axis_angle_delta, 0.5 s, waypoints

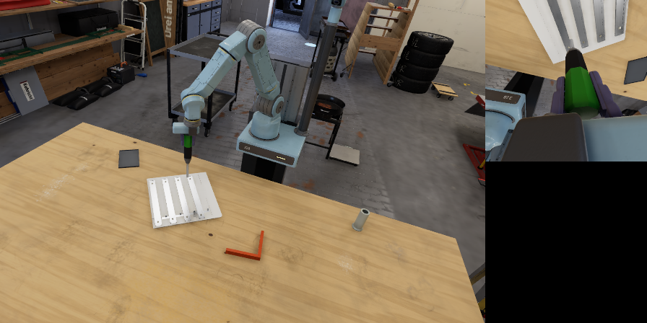R 460 -222 1003, 0 0 -100, 51 -86 0, 33. Base. Camera 1406 257 1691, -79 -20 -58, -33 93 12

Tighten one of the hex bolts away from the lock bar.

position: 0.0 -3.6 -1.5; rotation: -0.92 -0.34 -0.19 0.3; gripper: 0.0
base: 0.0 0.0 0.0
